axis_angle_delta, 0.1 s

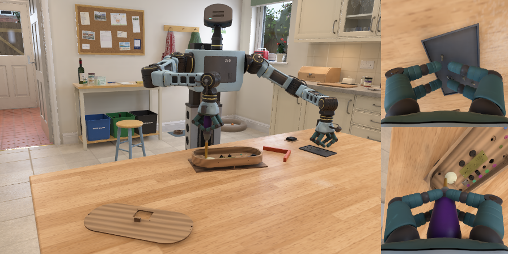R 510 -232 898, -2 -2 -100, 77 64 -3, 4, tips 19 -10 107, 19 10 107, -19 12 107, -19 -11 107. L 520 390 779, 2 0 -100, 1 -100 0, 9, tips 19 12 109, 19 -12 109, -19 -12 109, -19 12 109. Base. Camera 1621 -702 1228, -91 32 -25, 33 94 2

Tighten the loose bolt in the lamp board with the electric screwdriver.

right position: 0.0 0.0 -0.3; rotation: 0.54 0.40 -0.75 0.1; gripper: 0.0; thumb: 0.0 0.9 -0.8; index: 0.0 -1.1 -0.8; middle: 0.0 -1.4 -1.0; ring: 0.0 1.3 -1.1
left position: 0.0 0.0 0.0; gripper: 0.8; thumb: 0.0 -0.1 0.1; index: 0.0 0.0 0.0; middle: 0.0 0.0 0.0; ring: 0.0 0.0 0.0
base: 0.0 0.0 0.0
